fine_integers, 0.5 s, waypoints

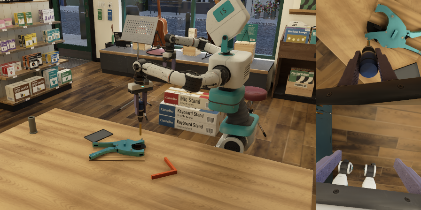R 485 -63 254, 0 0 -100, -1 -100 0, 128. L 381 524 209, 0 0 -100, 50 87 0, 35. Base. Camera -398 1856 868, 42 -83 -37, -89 -46 1
48543,-6345,25353,-31392,105,28,12800,38085,52423,20892,8066,30329,-24,3475,0,0,0

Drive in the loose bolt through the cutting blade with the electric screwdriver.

48543,-6367,25323,-31397,106,14,12800,37449,52174,20549,8060,30399,-108,2477,23,1,0
